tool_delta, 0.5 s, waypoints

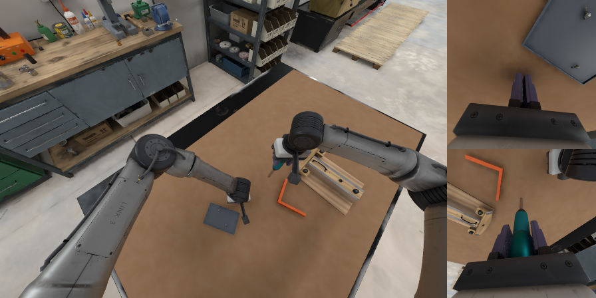R 205 475 232, -1 100 3, -100 -1 -1, 34. L 63 734 150, 0 100 0, -100 0 -5, 3. Base. Head 0 60. Camera 764, 0 87 50, 100 0 0

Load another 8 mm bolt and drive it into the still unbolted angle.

R500500499500500500466 L500500513500500505502 B500500500
